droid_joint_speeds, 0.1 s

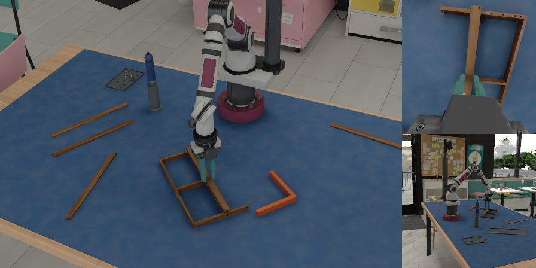R joints -11 43 99 -12 44 -50, 416 78 43, 0 0 -100, 76 -65 0, 18. Camera 1446 665 1130, -68 -40 -61, -46 88 -6

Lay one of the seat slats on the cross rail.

[-0.05, 0.05, 0.03, -0.11, -0.12, 0.19, 1.00]
